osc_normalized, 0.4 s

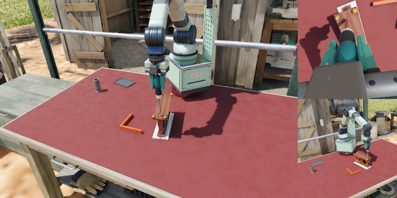R 323 392 290, 0 0 -100, 77 -63 -1, 34. Camera 602 1270 760, -22 -84 -50, -95 29 -7

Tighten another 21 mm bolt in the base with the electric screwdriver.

[-0.009, -0.012, -0.062, 0.000, 0.000, 0.000, 0.49]
